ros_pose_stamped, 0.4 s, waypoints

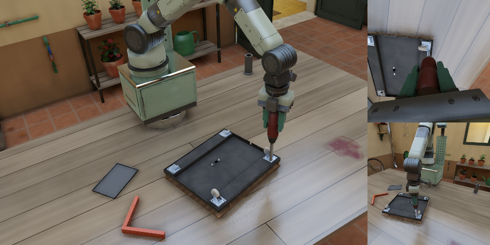R 520 157 194, 0 -1 -100, 87 50 -1, 35. Camera 1191 -469 869, -73 35 -58, 48 87 -9
pose: {position: {x: 0.5203, y: 0.1571, z: 0.1939}, orientation: {x: 0.501, y: 0.865, z: -0.004, w: 0.002}}
gripper: {position: 0.0354}

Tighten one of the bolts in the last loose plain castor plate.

pose: {position: {x: 0.5201, y: 0.1572, z: 0.1889}, orientation: {x: 0.501, y: 0.865, z: -0.002, w: 0.005}}
gripper: {position: 0.0004}
